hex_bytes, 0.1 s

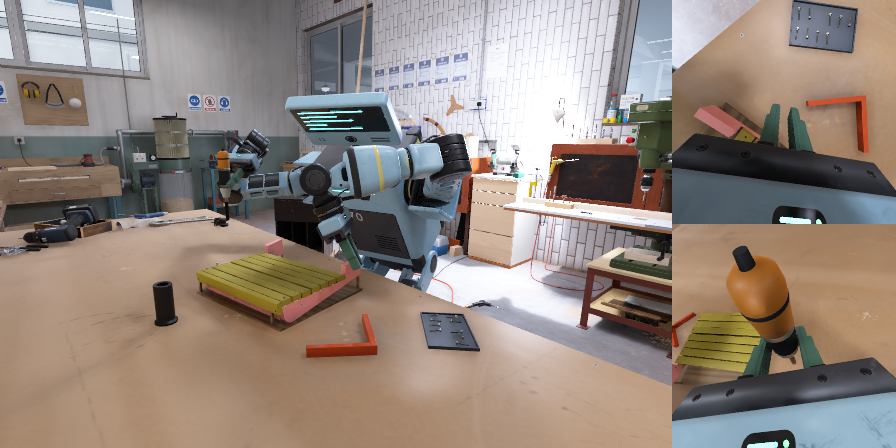R -338 131 1156, -34 57 -75, -91 -1 41, 35. L 45 275 830, 43 90 -7, -23 4 -97, 13. Base. Camera 1153, 0 22 98, 100 0 0

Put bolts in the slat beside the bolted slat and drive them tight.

800800800800800800FFF8F18328D38188D47CAE1C800800800
